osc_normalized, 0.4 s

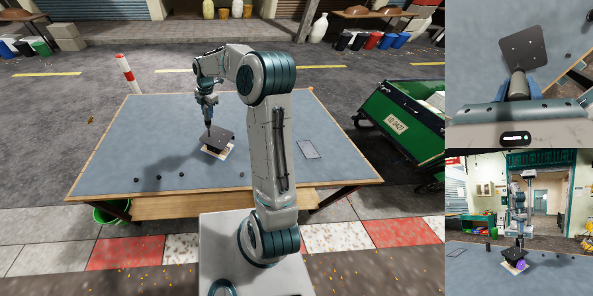R 600 157 282, -2 1 -100, -75 -67 0, 36. Base. Camera -2 143 757, 62 -6 -78, -10 -99 0

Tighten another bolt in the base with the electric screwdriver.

[0.000, 0.000, 0.000, 0.000, 0.000, 0.000, 0.53, 0.000, 0.000, 0.000]
